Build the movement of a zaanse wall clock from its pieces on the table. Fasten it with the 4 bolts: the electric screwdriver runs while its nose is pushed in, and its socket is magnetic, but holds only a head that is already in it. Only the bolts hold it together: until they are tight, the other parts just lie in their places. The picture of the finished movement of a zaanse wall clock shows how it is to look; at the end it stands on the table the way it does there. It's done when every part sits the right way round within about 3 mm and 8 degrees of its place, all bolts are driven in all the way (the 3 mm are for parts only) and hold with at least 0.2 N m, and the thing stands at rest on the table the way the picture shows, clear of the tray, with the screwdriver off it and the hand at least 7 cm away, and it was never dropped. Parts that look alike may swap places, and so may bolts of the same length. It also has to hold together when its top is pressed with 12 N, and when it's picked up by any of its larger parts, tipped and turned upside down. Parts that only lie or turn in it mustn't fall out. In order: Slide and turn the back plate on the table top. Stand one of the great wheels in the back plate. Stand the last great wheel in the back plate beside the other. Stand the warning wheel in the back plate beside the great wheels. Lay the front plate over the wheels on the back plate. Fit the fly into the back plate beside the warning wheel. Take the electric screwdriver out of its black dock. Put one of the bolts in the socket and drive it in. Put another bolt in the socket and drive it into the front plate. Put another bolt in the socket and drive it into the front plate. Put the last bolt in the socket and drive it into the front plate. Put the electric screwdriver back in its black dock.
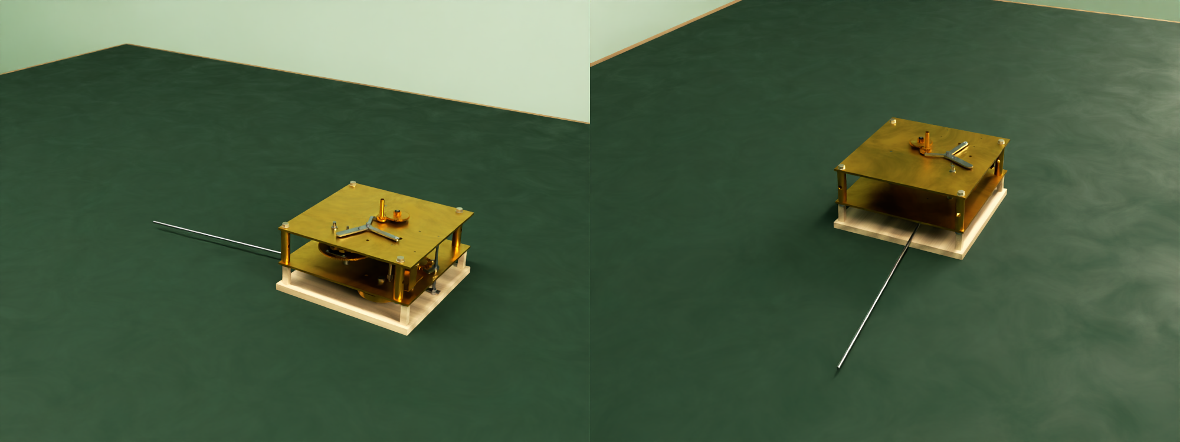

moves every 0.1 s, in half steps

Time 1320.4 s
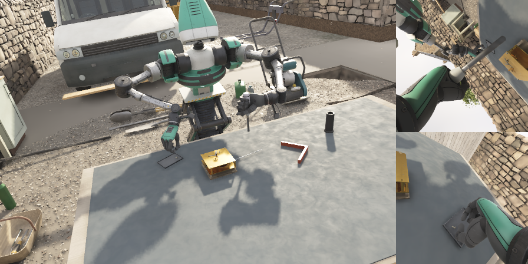C528 R443689555505599485453489412000t518535604i520551603m507544572r490540564l479539558e380615619 L527639544430503429571493430000t535435602i520462568m505463568r491468564l478469561e585609640

R496510499519502480500t499495503i498509505m499500502r500500502l500500502 Li501494488
R496508499517502484500t499496503m499500502r500500502l500500502
R498504500511502488500m500500502r500500502l500500502 Lr499490491
R498502500508502494500t500499502m500500501r500500501 Ll501491488
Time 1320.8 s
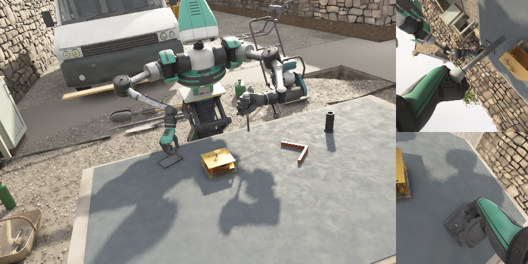C528 R443691555516599497452505413002t517534605i518559608m506543573r490540566l479539559e378614621 L527639544430503429571493430000t535435602i520462568m505463568r491468564l478469561e585609640

Lt498495497m501493490
hold
hold
Ll500491488
R500500502 Lm500493489
hold
Li500494488
Lm499493489
hold
hold
hold
hold
Li501494488
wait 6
Lm500494489
hold
Ll499491488
Lt499495496i502494488
hold
hold
Ll500491488
hold
Lt499496498
Li501494488
hold
hold
hold
Ll501491488
hold
hold
Lm501494489
Ll499489488
Li500494488
hold
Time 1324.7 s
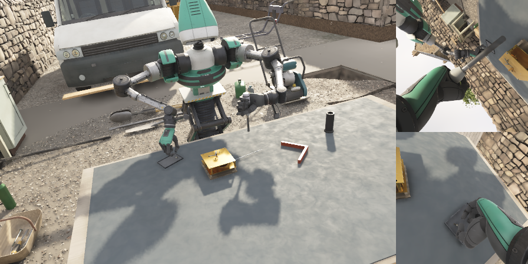C528 R443692555517599498451507413003t518534607i518560608m506543574r490540566l479539559e378614621 L527639544430503429571493430000t535435602i520462568m506463568r491468564l478469561e585609640

hold
Lm500494488l499490487
hold
hold
Li501494488m499494489
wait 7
Rt500500499i500499501
Rt500503496i499500507
Rt501507489i499495514 Lm500493489
Rt503509480i499490514 Lr500490491
Rt503507482i500487507l499500500
